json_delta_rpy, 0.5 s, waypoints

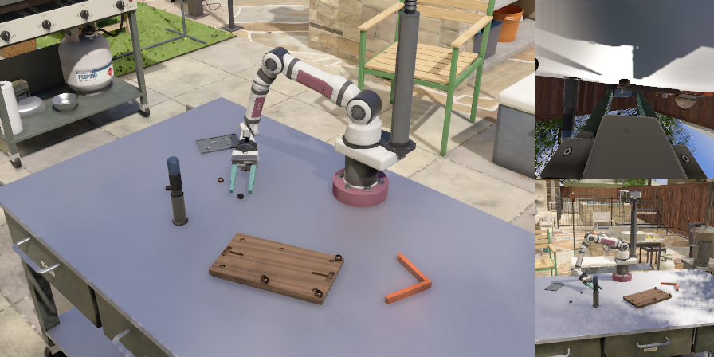R 274 -242 33, 71 61 -35, -65 76 -1, 44. Camera 1370 1070 1114, -58 -63 -52, -72 69 -3

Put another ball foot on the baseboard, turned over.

{"arm": {"position": {"x": -1.3, "y": -4.0, "z": -8.0}, "rotation": {"roll": 0.5, "pitch": 0.4, "yaw": -0.8}}}
